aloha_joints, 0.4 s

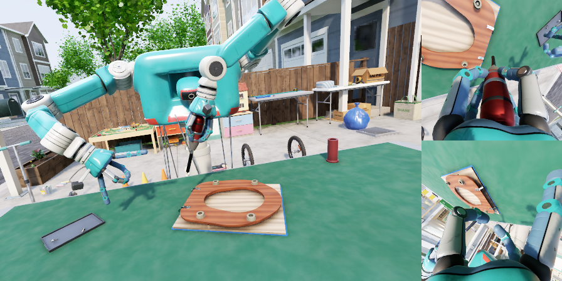R joints 39 64 -55 99 -66 57 16, 409 -226 131, -7 70 -71, -100 -10 0, 15, tips 0 -14 111, 96 0 108, 0 14 111, -96 0 109. L joints 109 33 -108 107 -66 37 35, 372 -6 221, -7 -34 -94, 72 -67 19, 27, tips 0 23 122, 17 0 122, 0 -17 122, -24 0 122. Torso joints 493. Base. Camera 1055 -23 382, -96 8 -25, 12 99 -12
[1.895, 0.582, -1.884, 1.861, -1.157, 0.652, 0.604, 0.21, 0.000, 0.023, 0.122, 0.017, 0.000, 0.122, 0.000, -0.017, 0.122, -0.024, 0.000, 0.122, 0.686, 1.125, -0.961, 1.727, -1.145, 0.992, 0.281, 0.12, 0.000, -0.014, 0.111, 0.096, 0.000, 0.108, 0.000, 0.014, 0.111, -0.096, 0.000, 0.109, 0.493, 0.000, 0.000, 0.000]

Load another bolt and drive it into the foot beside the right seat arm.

[1.924, 0.553, -1.898, 1.974, -1.319, 0.771, 0.144, 0.10, -0.001, -0.007, 0.102, -0.016, 0.001, 0.099, -0.004, 0.019, 0.094, 0.018, 0.001, 0.089, 0.685, 1.124, -0.961, 1.727, -1.146, 0.991, 0.280, 0.12, 0.000, -0.014, 0.111, 0.096, 0.000, 0.108, 0.000, 0.014, 0.111, -0.096, 0.000, 0.109, 0.494, 0.000, 0.000, 0.000]
